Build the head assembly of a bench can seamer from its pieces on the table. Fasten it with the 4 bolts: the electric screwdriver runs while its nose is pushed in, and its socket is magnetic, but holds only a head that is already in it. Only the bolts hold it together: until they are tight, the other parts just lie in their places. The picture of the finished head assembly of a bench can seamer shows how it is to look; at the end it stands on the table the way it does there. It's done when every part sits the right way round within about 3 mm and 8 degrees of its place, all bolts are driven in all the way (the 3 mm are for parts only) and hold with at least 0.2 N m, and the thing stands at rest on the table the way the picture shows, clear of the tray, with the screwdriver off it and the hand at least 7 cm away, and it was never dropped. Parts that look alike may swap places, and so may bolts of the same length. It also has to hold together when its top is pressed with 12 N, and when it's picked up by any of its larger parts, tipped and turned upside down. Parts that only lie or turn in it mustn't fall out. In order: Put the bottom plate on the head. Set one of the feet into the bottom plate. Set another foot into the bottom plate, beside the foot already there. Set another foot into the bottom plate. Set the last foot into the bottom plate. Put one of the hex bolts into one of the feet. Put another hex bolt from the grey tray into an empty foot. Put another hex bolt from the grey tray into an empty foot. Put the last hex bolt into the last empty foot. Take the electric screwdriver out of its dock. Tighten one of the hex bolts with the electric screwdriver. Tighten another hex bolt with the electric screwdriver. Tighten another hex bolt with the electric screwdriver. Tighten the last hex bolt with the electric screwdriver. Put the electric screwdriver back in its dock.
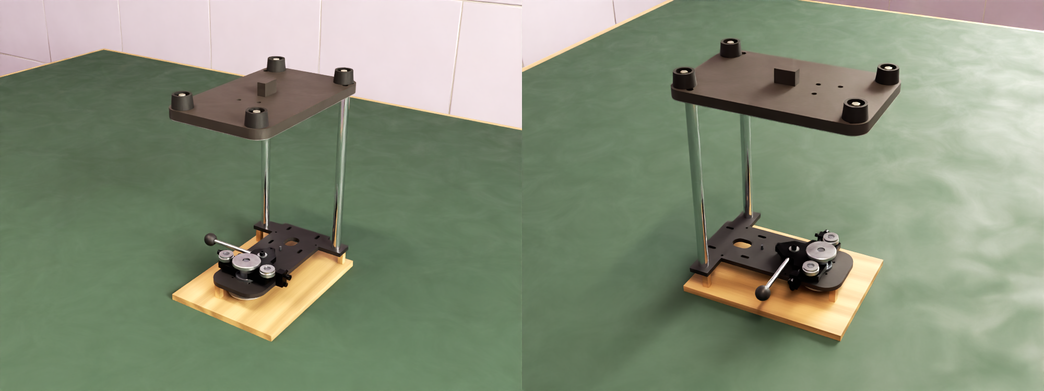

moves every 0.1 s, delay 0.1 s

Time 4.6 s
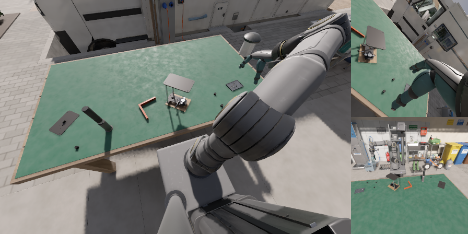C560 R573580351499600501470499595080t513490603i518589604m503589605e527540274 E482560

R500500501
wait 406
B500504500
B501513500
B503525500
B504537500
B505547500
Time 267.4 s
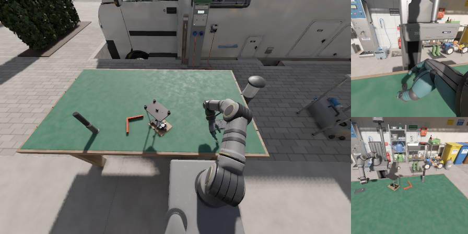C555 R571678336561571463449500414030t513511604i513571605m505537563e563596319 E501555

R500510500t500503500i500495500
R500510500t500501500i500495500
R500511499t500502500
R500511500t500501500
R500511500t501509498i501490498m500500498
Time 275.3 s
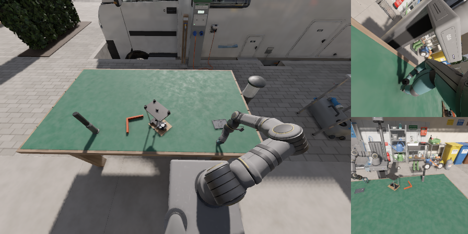C554 R577688338477596514448500414007t512525604i513553605m505537560e599590298 E501555

R503505498513500521500e522543460
R502505498512500520500e519554457
R502505499511500517500e514560458
R503505499509501515500t501502500e507559463
R503504500507501511500e501552470
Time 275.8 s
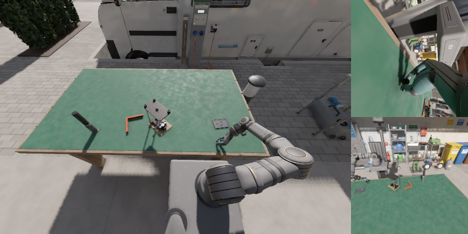C554 R577687338452583528449499414007t513525604i513553605m505537560e607605283 E501555

R503503499505501508500e497539479
R502504499503501505500i500498500
hold
R500501500501500501500
Rt500503499
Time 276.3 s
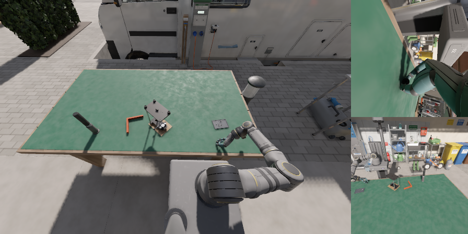C555 R573691329445577533448499414007t513525605i513553605m505537560e603622267 E501555

hold
hold
Ri500497499
hold
hold
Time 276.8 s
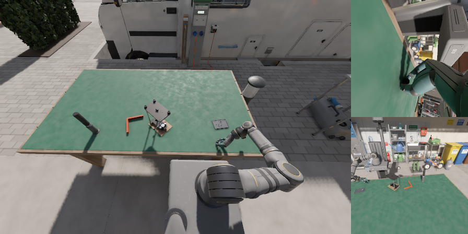C555 R573691329445576533448500414007t513525604i513553605m505537560e603622267 E501555

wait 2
Rt500501500i500499500
Rt500499500i500501500
hold
Rt500498500i500502500
Rt500498500i500503500
Rt500496500i500504500
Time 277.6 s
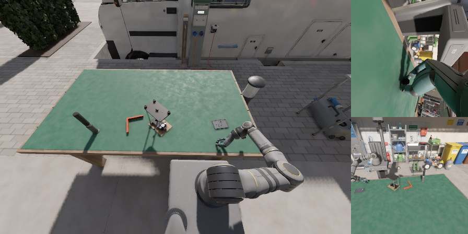C555 R573691329445576533448500414009t513524604i513554605m505537560e603622267 E501555

Rt500495500i500505500m500500501
Rm500500502
hold
Rm500500502
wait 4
R499500501499500499500
R499500501498500497500
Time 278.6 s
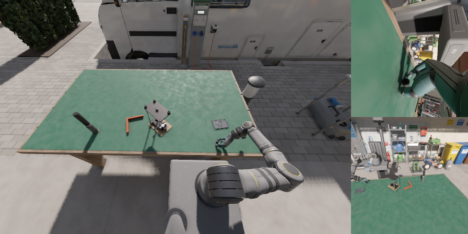C555 R573691329445576533448500414017t513519604i513560605m505537562e603622267 E501555

R498499502496500494500
R497499502494500489500e501492507
R497498502491500485500
R497498503489500481500
R497497503487500479500
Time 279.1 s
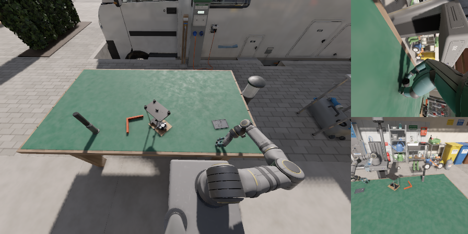C555 R573691330452583528448500414017t513519604i513560605m505537562e603619269 E501555

R496497503487500478500
R496498503487500478500
R496498503486500478500
R496498503486500477500
R496498504486500477500
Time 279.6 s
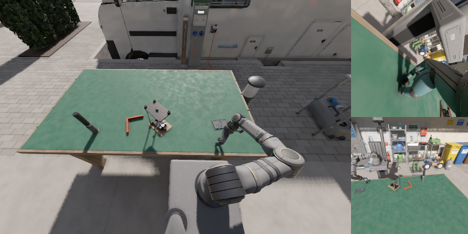C555 R572691330478597513448500414017t513519604i513560605m505537562e602611278 E501555

R496499504486500477500e486490533
R496499504486499477500
R495500503486499478500
R495499503487500478500
R495500503487500477500
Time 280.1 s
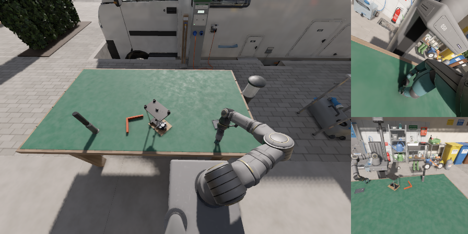C554 R576689339509599494448499414017t513519604i513560605m505537562e601606299 E501555

R496501503487500477500
R496501503486500477500
R496502502486500477500
R496502502486500477500
R496503502486500477500
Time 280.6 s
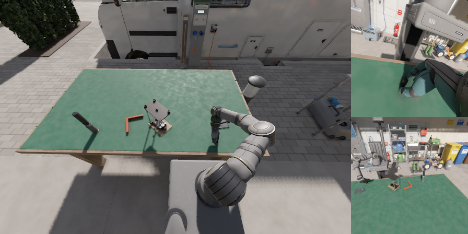C554 R576689339538589476448499415017t513519604i513560605m505537562e591606312 E501555

R496503502486500477500e461510530
R496503502486500478500e456508530
R497503502487499479500e454509527
R497503502489499480500e457512522
R498502502491499484500
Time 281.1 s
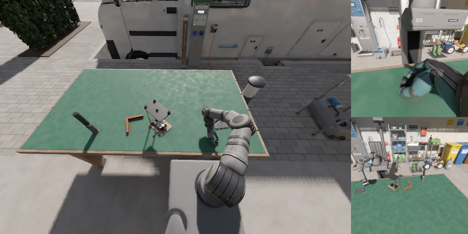C554 R575690339562568461448499415017t513518604i513560605m505537562e576611324 E501555

R498502502493500488500e473512511
R499501502496500492500
R500500501
hold
hold
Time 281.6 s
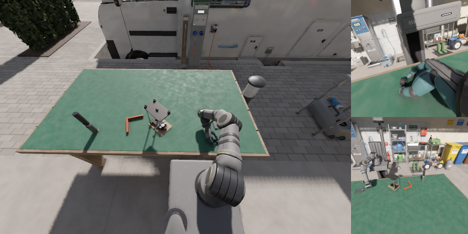C554 R575690340572553456448500414017t513519604i513560605m505537562e566614328 E501555

hold
hold
hold
hold
hold
hold
hold
R500500500
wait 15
R501500499
R502500499
R502500498
R502500498
hold
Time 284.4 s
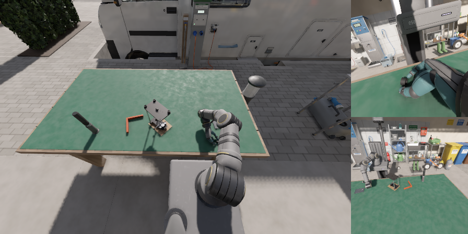C554 R575690339573553456448500414017t513519604i513560605m505537562e566614328 E501555

hold
R501500500
Rt500503500i500498500
Rt500505500i500495500
hold
Rt500505500i500495500
Rt499504500i500495500
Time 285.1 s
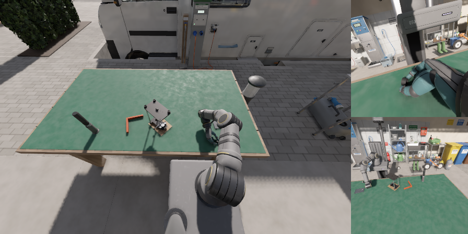C554 R575690339573553456448500414012t513522604i513557605m505537562e566614328 E501555

Rt499504500i500495500
Rt499504500i500495500
R501498500t499503500i500498500
R501497500i500497499m500500499
R500493499t500502499m500500498
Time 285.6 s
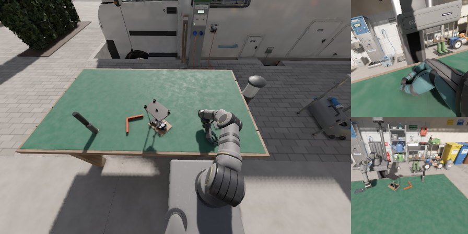C554 R575690339573553456448500414006t513525605i513553606m505537562e566614328 E501555

R500490499e498490501
R499488499m500500498
R500488500e496486502
R500491500
R500493500
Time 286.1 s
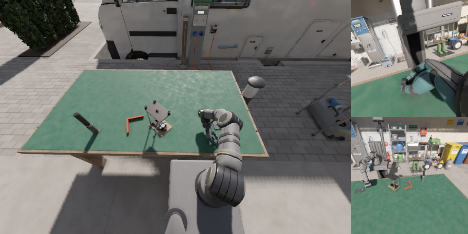C555 R571689331573553456449500414007t513525605i513552605m505537560e562612320 E501555

R501495500
hold
hold
hold
hold
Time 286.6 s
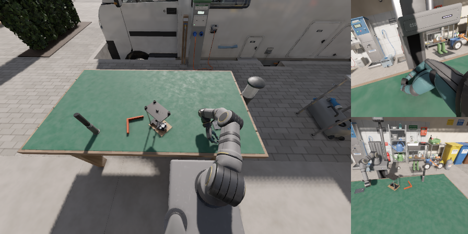C555 R571688331573553456449500414007t513525605i513552605m505537560e562611320 E501555

hold
R500500500
hold
hold
Rt501503499
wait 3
Rt500502500
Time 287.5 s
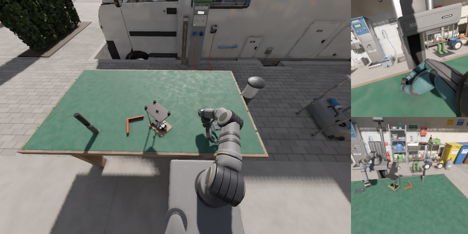C555 R571688331573553456449500414006t513525604i513552605m505537560e561611320 E501555

hold
hold
hold
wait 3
Rt500503499
hold
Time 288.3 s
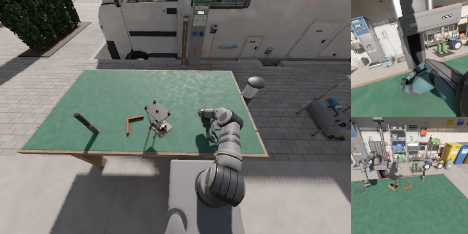C555 R571688331573553456449500414007t513525605i513552605m505537560e561611320 E501555

hold
hold
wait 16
R499499500500500501500
R497498501500501502500
R493495502502502504500
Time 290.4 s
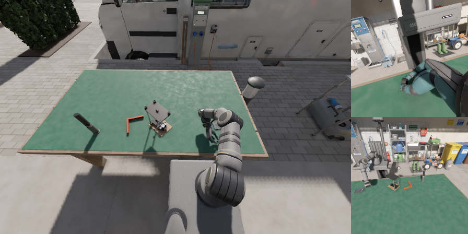C555 R571688331573553456449500414006t513525604i513552605m505537560e561611320 E501555

R488492503503502506500
R482488504505503508500
R476484505507504511500
R470480505509505513500
R465477504510506516500
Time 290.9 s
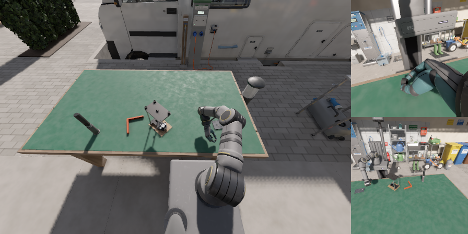C555 R565685332567561457446500416006t513525604i513552605m505537560e563606320 E501555

R461475504511507517500
R459474506512508518500
R458473507513508518500
R458473507514508518500
R458473507514508518500e514476486
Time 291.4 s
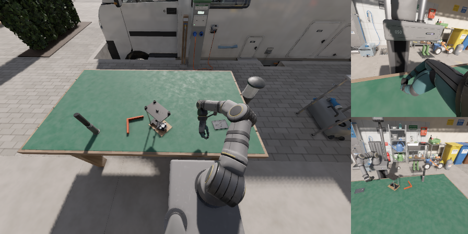C555 R550676334548580463439499421006t513525604i513552605m505537560e567594317 E501555

R458474507514508518500
R458474507515508517500
R458474506515507517500
R458475505516507517500
R457475504516508517500
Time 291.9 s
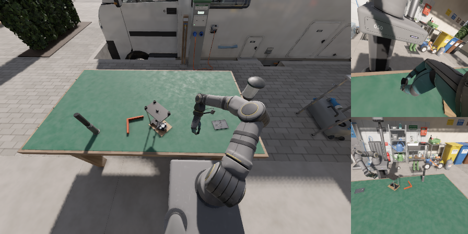C555 R533667337524594476432499427006t513525604i513552605m505537560e572585311 E501555

R458475504516508516500
R458475504516508516500
R459476505516507516500
R459476505517507516500
R459476505517507515500e510493486
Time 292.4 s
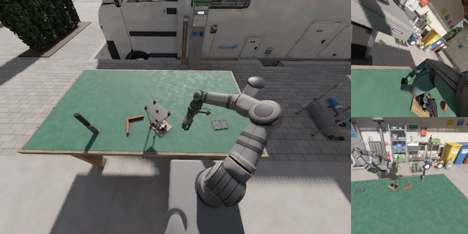C555 R515658339502600496425499434006t513525604i513552605m505537560e576578305 E501555

R459475505517508514500
R459476505517508514500
R459476504518508514500
R460478504518507513500
R461479504517507512500
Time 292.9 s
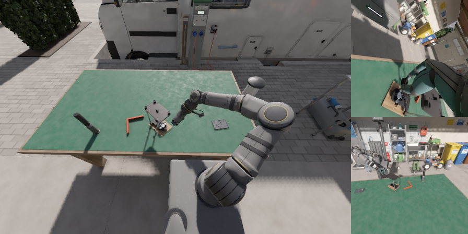C555 R498648342484597519419498442006t513525604i513552605m505537560e579575300 E501555

R463482504516506511500
R466486504515506511500
R470490503514505509500
R475494503512504508500
R480497502509503506500
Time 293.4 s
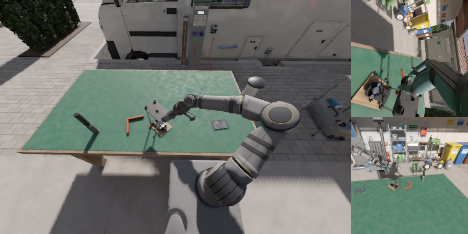C555 R484644346474587541414498450006t513525604i513552605m505537560e578575300 E501555

R486501501507503504500
R492503501
R496505501
R498504501501500501500
R500503500
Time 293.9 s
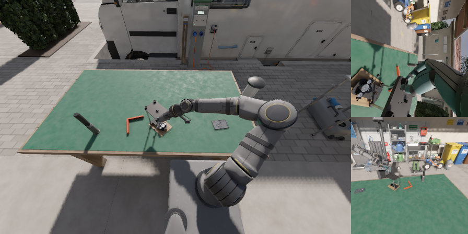C555 R479644347471582550412498453006t513525604i513552605m505537560e576574301 E501555

hold
hold
hold
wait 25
Rt500502500
hold
